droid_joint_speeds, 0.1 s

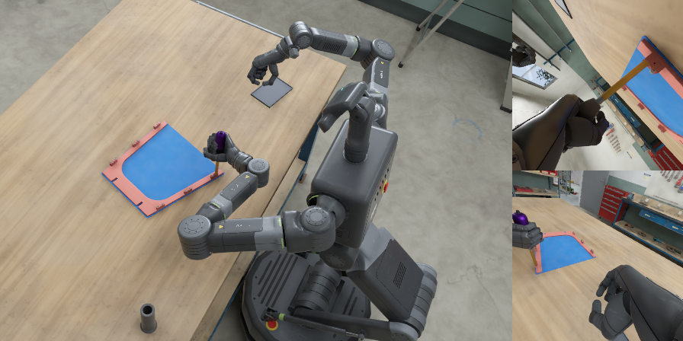R joints 78 79 -53 115 100 -66 21, 448 -277 192, -12 33 -94, 94 35 0, 0, tips 18 36 107, 18 58 108, 6 43 74, -10 40 66, -22 39 59. L joints 84 30 -98 131 -11 -86 -1, 508 41 155, 93 35 -9, -34 93 14, 0, tips 36 -63 103, 20 -36 71, 5 -34 71, -9 -30 66, -22 -29 65. Torso joints 189. Base. Camera 1 1078 1631, 17 -57 -80, -89 -43 12

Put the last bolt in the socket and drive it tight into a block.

[0.00, 0.00, 0.00, 0.00, 0.00, 0.00, 0.00, 1.00, 0.000, 0.000, 0.000, 0.000, 0.000, 0.000, 0.000, 0.000, 0.000, 0.000, 0.000, 0.000, 0.000, 0.000, 0.000, 0.00, 0.00, 0.00, 0.00, 0.00, 0.00, 0.00, 1.00, 0.000, 0.000, 0.000, 0.000, 0.000, 0.000, 0.000, 0.000, 0.000, 0.000, 0.000, 0.000, 0.000, 0.000, 0.000, 0.000, 0.000, 0.000, 0.00]
